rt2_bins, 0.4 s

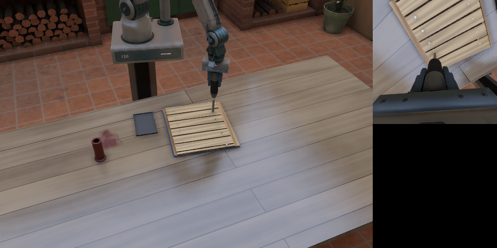R 436 325 184, 0 0 -100, -30 -95 0, 34. Base. Camera 1711 56 1097, -74 8 -66, 12 99 0

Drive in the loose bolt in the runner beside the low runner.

0 127 128 123 128 128 128 199 128 128 128
